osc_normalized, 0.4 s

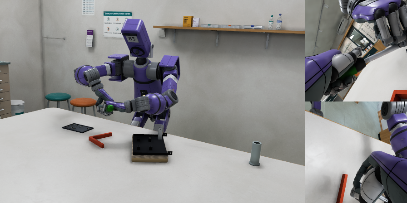R 619 -14 871, 41 0 -91, -53 82 -24, 0, tips 19 41 106, 19 52 108, 7 45 63, -10 43 56. L 731 29 889, 40 -55 -74, -13 76 -64, 0, tips 65 -95 79, 21 -30 71, 5 -28 60, -11 -25 55. Base. Camera 2004 725 1324, -92 -31 -23, -33 94 4

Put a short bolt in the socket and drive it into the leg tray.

[-0.035, -0.027, -0.022, 0.000, 0.000, 0.000, 1.00, -0.003, -0.037, 0.019, -0.008, 0.037, 0.020, 0.000, -0.003, 0.029, 0.000, -0.014, 0.027, 0.000, 0.000, 0.000, 0.000, 0.000, 0.000, 1.00, 0.000, 0.000, 0.000, 0.000, 0.000, 0.000, 0.000, 0.000, 0.000, 0.000, 0.000, 0.000, 0.000, 0.000, 0.000]
